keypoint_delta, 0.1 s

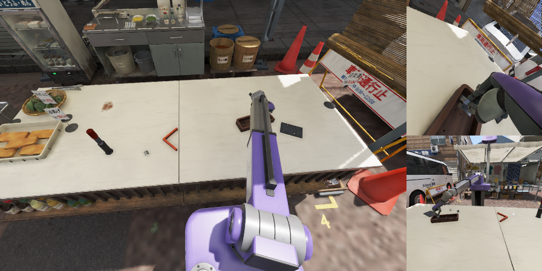R 442 825 802, 7 100 0, 92 -7 38, 0, tips 16 42 121, 24 56 122, 6 55 122, -8 29 67, -17 31 60. Base. Head -5 54. Camera 1653, 0 81 59, 100 0 0

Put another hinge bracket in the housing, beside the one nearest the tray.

R501503501501500500501500500t501505498i499499500m500498499r500500499l501500501 B500500500
